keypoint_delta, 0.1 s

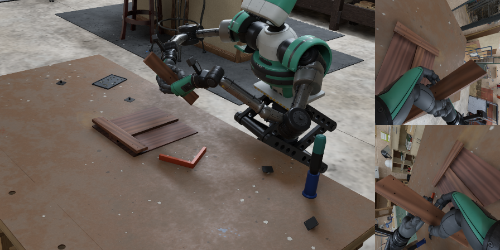R -15 761 1800, 50 -1 -87, -62 70 -37, 48, tips 15 15 125, 24 79 126, 7 76 126, -10 41 66, -21 39 59. L -33 731 1774, -46 0 89, 63 -71 33, 43, tips 15 -17 124, 24 -75 126, 7 -75 125, -10 -43 56, -21 -42 51. Base. Camera 1714, 2 47 88, 100 -5 0

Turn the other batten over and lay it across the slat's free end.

R500500500490512494510488506t500497499i500487499m500500499r500500500l500500500 L500500500491510495509489505t504464489i498519496m499518494r500500500l500500500 B500500500
